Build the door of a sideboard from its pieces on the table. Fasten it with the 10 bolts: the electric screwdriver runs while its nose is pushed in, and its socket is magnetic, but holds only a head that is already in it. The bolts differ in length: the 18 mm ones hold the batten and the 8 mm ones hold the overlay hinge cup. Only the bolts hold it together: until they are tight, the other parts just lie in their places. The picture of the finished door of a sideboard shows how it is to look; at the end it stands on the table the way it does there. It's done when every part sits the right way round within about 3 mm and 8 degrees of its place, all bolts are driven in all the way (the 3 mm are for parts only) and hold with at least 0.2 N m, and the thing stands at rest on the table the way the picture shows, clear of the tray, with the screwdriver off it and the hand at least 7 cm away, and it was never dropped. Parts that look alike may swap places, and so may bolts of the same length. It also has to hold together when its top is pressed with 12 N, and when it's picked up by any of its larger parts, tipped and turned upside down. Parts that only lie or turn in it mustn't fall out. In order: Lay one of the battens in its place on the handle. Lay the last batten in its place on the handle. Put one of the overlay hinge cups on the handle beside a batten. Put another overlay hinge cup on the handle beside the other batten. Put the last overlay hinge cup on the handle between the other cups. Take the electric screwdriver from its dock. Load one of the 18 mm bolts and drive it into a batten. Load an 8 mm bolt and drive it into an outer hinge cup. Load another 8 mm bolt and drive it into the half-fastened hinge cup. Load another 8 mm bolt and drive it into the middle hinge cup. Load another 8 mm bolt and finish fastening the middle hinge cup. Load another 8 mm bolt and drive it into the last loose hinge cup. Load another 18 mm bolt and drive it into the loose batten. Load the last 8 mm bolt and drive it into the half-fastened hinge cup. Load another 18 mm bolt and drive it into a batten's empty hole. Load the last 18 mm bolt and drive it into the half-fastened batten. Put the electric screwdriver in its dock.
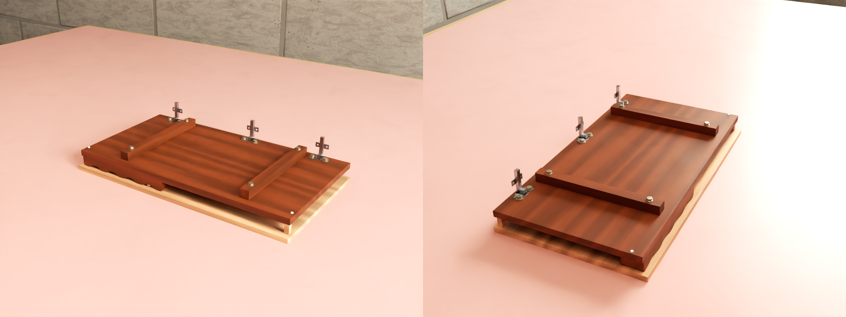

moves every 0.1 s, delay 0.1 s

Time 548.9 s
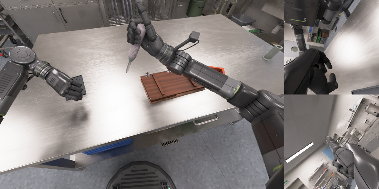C554 R491538342413466465475471592000t567594580i522538572m505533566r489530563l472540572e601576294 L435603325550584522438517576005t517467606i518439608m507457575r490459565l479461559e386581265

R542494530495519492500 L494494513489485511500
R542497530495519492500 L494496513489485511500
R542500530496519491500m500503493 L495498513490485511500
R541503530496518491500 L495499512490485511500
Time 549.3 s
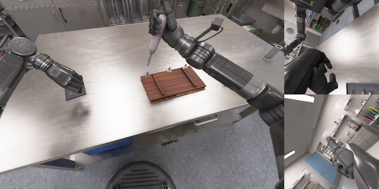C554 R507537356404474490496479598000t567594580i522538572m505533566r489530562l472540572e611573288 L433602331533593516422518560005t517467606i518439608m507457575r490459566l479461559e387577269

R540506529496518492500 L494500512490484510500
R537510528496518493500 L493501512491484510500
R533514525496516493500 L493502511492484510500
R526517519497513494500 L494503510492485509500
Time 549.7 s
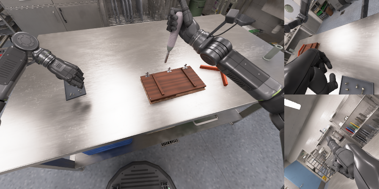C554 R524541370403486518520484597000t567594580i522538572m505533566r489530562l472540572e615575282 L429603337515599507408512537005t517467606i518439608m507457575r490459566l479461559e390573274

R517521512498508496500 L495505510493486508500
R509524506499505498500 L496508508494487507500
R504522502 L496513506496489506500
R501518499 L497518503497492504500
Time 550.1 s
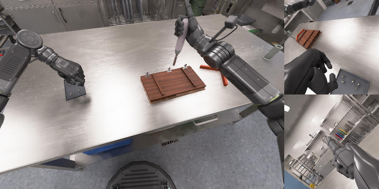C554 R530549375404491528529486595000t567594580i522538572m505533566r489530562l472540572e615579280 L428605340505600500402505520005t517467606i518439608m507457575r490459566l479461559e391572276

R499511499 L499520502
R499506499499500499500 L499518500
L500513500500500500500
L500507499
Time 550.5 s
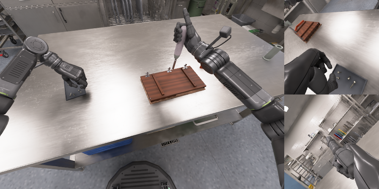C554 R530555376405491529530486594000t567594580i522538572m505533566r489530562l472540572e614583279 L427613342502600497401502513005t517467606i518439608m507457575r490459566l479461559e392575276

hold
hold
hold
hold
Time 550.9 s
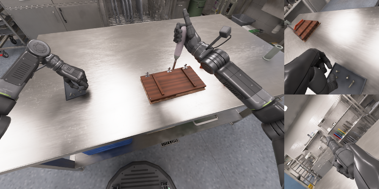C554 R531555376405491529530487594000t567594580i522538572m505533566r489530562l472540572e614583279 L427615342502600497401502513005t517467606i518439608m507457575r490459566l479461559e393576276

hold
hold
hold
hold
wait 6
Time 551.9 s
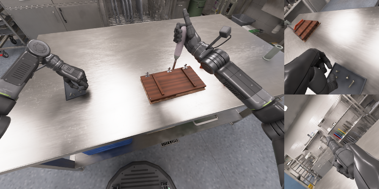C554 R531555376405491529530487594000t567594580i522538572m505533566r489530562l472540572e614583279 L427615342502600497401502513005t517467606i518439608m507457575r490459566l479461559e392576276

hold
hold
hold
hold
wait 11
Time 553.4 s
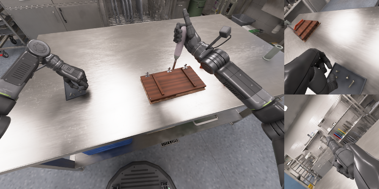C554 R531555376405491529530487594000t567594580i522538572m505533566r489530562l472540572e614583279 L427615342502600497401502513005t517467606i518439608m507457575r490459566l479461559e392576276

hold
hold
hold
hold
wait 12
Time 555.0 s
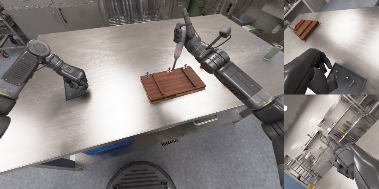C554 R531555376405491529530487594000t567594580i522538572m505533566r489530562l472540572e614583279 L427615342502600497401502513005t517467606i518439608m507457575r490459566l479461559e392576276

R498499499
R497500500
R496501502
R496502502
R496503501
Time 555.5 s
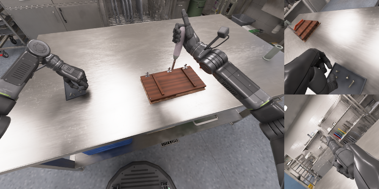C554 R529556377405491529530487594000t567594580i522538572m505533566r489530562l472540572e613583279 L427615342502600497401502513005t517467606i518439608m507457575r490459566l479461559e392576276

R498503500
R499503500
R500502499
hold
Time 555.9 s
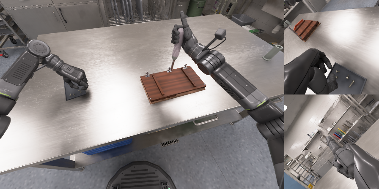C554 R529558377405491529530487594000t567594580i522538572m505533566r489530562l472540572e612584280 L427615342502600497401502513005t517467606i518439608m507457575r490459566l479461559e393576276

R500500498
R500500499
R500501499
R500500499
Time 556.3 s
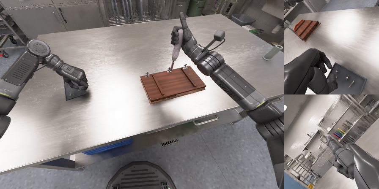C554 R529559377405491529530487594000t567594580i522538572m505533566r489530562l472540572e612585279 L427615342502600497401502513005t517467606i518439608m507457575r490459566l479461559e392576276

R500501498
R500501498
R500501499l500500497
R500498499
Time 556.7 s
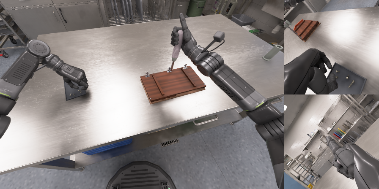C554 R529559377405491529530486594000t567594580i522538572m505533566r489530562l472540572e612586279 L427615342502600497401502513005t517467606i518439608m507457575r490459566l479461559e393576276

hold
hold
hold
hold
hold
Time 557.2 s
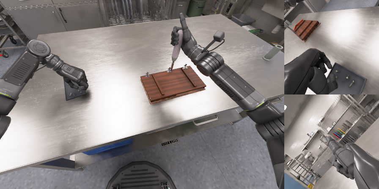C554 R529559377405491529530487594000t567594580i522538572m505533566r489530562l472540572e612585279 L427615342502600497401502513005t517467606i518439608m507457575r490459566l479461559e393576276

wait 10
R500499499
R500499500
hold
hold
hold
hold
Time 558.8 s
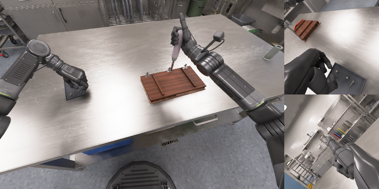C554 R529559377405492529530487594000t567594580i522538572m505533566r489530562l472540572e612585279 L427615342502600497401502513005t517467606i518439608m507457575r490459566l479461559e393576276

R501498498
hold
R500498498
hold
hold
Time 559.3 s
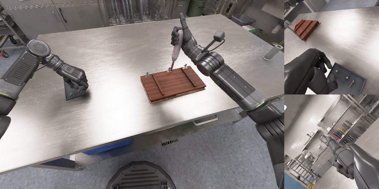C554 R529559377405491529530487594000t567594580i522538572m505533566r489530562l472540572e612585279 L427615342502600497401502513005t517467606i518439608m507457575r490459566l479461559e393576276

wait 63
R500501499
R500503499
R499506499
R498507500
hold
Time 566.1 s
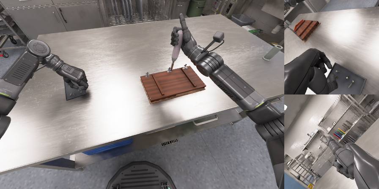C554 R528560377405492529530486594000t567594580i522538572m505533566r489530562l472540572e612586279 L427615342502600497401502513005t517467606i518439608m507457575r490459566l479461559e393576276

R499505500
R499504500
hold
hold
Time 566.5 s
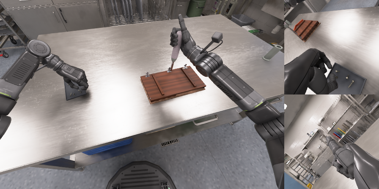C554 R528560377405493529530486594000t567594580i522538572m505533566r489530562l472540572e611586280 L427615342502600497401502513005t517467606i518439608m507457575r490459566l479461559e393576276

hold
hold
hold
R500505500 L500500497
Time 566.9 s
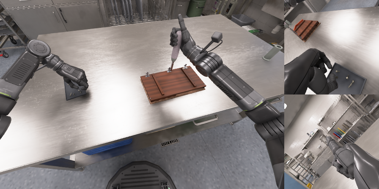C554 R528560377405493529530486594000t567594580i522538572m505533566r489530562l472540572e611586280 L427615342502600497401502513005t517467606i518439608m507457575r490459566l479461559e393576276

L500501495
L499502494500501500500
L499501494
L499502495
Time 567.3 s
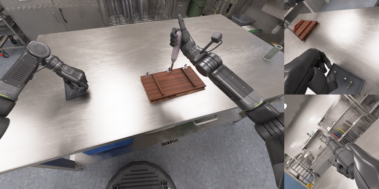C554 R528561377405493529530486594000t567594580i522538572m505533566r489530562l472540572e611586280 L426616341502600497401502513005t517467606i518439608m507457575r490459566l479461559e392576275

R501505500 L500503496
L500504497
L500505497500501501500
R500505500 L500505498
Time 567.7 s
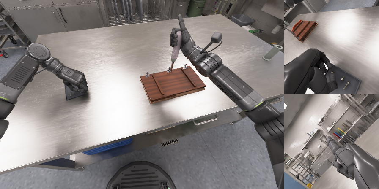C554 R528561377405493529530486594000t567594580i522538572m505533566r489530562l472540572e611586280 L426617339502600497401502514005t517467606i518439608m507457575r490459566l479461559e391577274

L500505499
L500503500
L500499499
R500505500
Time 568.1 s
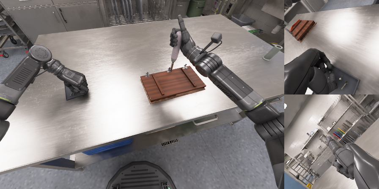C554 R528561377405493529530486594000t567594580i522538572m505533566r489530562l472540572e611586280 L426619339501600497401502514005t517467606i518439608m507457575r490459566l479461559e391578274

hold
hold
hold
hold
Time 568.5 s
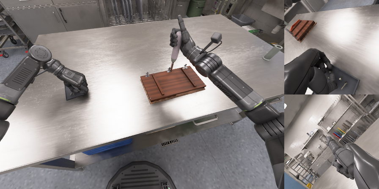C554 R528561377405493529530486594000t567594580i522538572m505533566r489530562l472540572e611586280 L426619339501600497401501514005t517467606i518439608m507457575r490459566l479461559e391578274

Lt500495500i500505500
R500505499
L500500500i501505500
R500505500 L500501500i501505500
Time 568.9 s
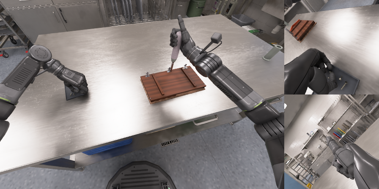C554 R528561377405493529530486594000t567594580i522538572m505533566r489530562l472540572e611586280 L426619339501600497401501514000t517463606i518443608m507457575r490459566l479461559e391578274

Li501505500
Rm500503493r499503494l500500497 L500501499t500499500i500505499
R500506500i500501494 Lt500498500
L500501499t500497500i500502500
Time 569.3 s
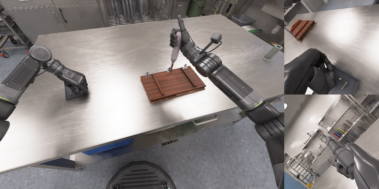C555 R524563377405493531531486594000t567594580i522537571m505532565r489530562l472540572e606587278 L422620340501600497401502516000t517462606i519447608m507457575r490459566l479461559e386579275

Lt500500499i500501499m500500499
Lt500500499m500500498r500500499l500500499
Lt500500499i500502499m500500497r500500498l500500498
hold
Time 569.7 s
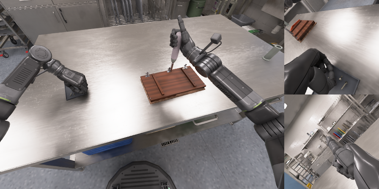C555 R524563377405493531531486594000t567594580i522537571m505532565r489529562l472540572e606588277 L422621340501600497401502516000t517462606i519448607m507457573r490459565l479461559e386579275

hold
Lr500500499
L500499499
L500495500
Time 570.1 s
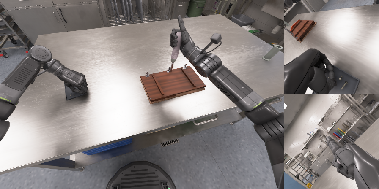C555 R524563377405493531532486594000t567594580i522537571m505532565r489529562l472540572e606588277 L422621340501600497401502516000t517462606i519449608m507457572r490459564l479461557e386579275

L501493500
Rl500500497 L501492500
L501495499m500500499
hold
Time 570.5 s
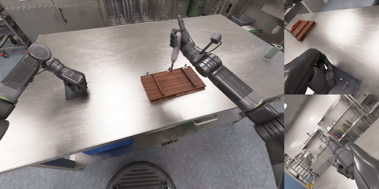C554 R528561377405493529530486594000t567594580i522537571m505532565r489529562l472540572e611586280 L426617339501600497401501515000t517462606i519449608m507457572r490459563l479461557e391577274

hold
hold
hold
hold
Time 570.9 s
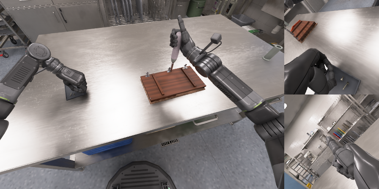C554 R528561377405493529530486594000t567594580i522537571m505532565r489529561l472539572e611586280 L426617339501600497401501514000t517462606i519449608m507457571r490459563l479461557e391577274

hold
hold
hold
hold
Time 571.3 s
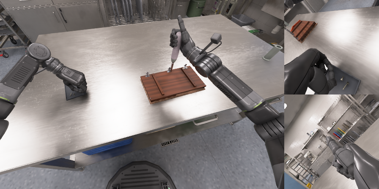C555 R524563376405493531531486594000t567594580i522537571m505532565r489529561l472539572e606588277 L422618340501600497401501516000t517462606i519449608m507457571r490459563l479461557e386578276

hold
hold
hold
R501504500 L501497499
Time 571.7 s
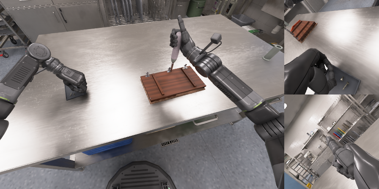C554 R528561377405493529530486594000t567594580i522537571m505532565r489529561l472539572e611586280 L426617339501600497401501514000t517462606i519449608m507457571r490459563l479461557e391577274

R502500500 L501494498501501499500
R504497496502500502500 L502492497502503498500
R505497484508500503500 L503493494504505496500
R507499472514500504500 L504496491506508495500
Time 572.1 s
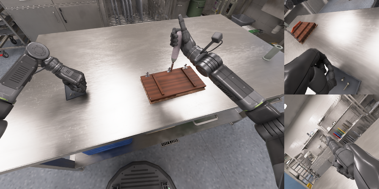C554 R528560377405492529530485594000t567594580i522537571m505532565r489529561l472539572e612586279 L426615338502600498401502516000t517462606i519449608m507457571r490459563l479461557e391577273

R507501466518500505500 L505497489509510493500
R507503465519500505500 L506497487510512491500
R507506466519500505500 L506498487511513490500
R507506470517500504500 L506498487511514490500
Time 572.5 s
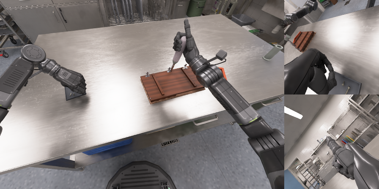C554 R531560365405482526531467589000t567594580i522537571m505532565r489529561l472539572e609599269 L428614334511599508405508529000t517462606i519449608m507457571r490459563l479461557e388579269

R504503481510500503500 L505499487511514491500
R502497492 L506498487511514491500
R501489498 L506499487511514490500
R500482500499499500500l500500497 L506498487511514490500
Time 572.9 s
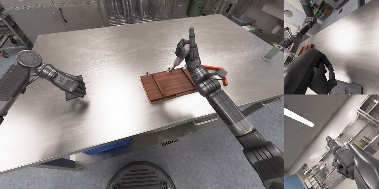C554 R533561358406474523533456583000t567594580i522537571m505532565r489529561l472539572e607605263 L431614330526594519414514548000t517462606i519449608m507457571r490459563l479461557e385581263

R498474506496499499500 L506499486511514490500
R494469511493499498500 L506498486511514490500
R484465510489499498500m500504493 L506499487511514491500
R473466505487498499500 L506499487511514491500
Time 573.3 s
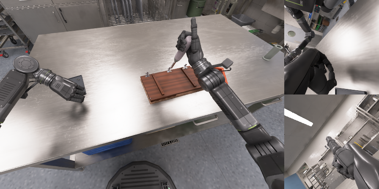C554 R532553360406475523532460586000t567594580i522537571m505532565r489529561l472539572e608601267 L434613325543586527426516566000t517462606i519449608m507457571r490459563l479461557e384584259

R459473495486495500500 L506499487511514490500e498503493
R452482488486491501500 L506498487511514490500
R447490482487488500500 L506498487511514490500
R449493479490486500500e488488523 L507498488510513491500
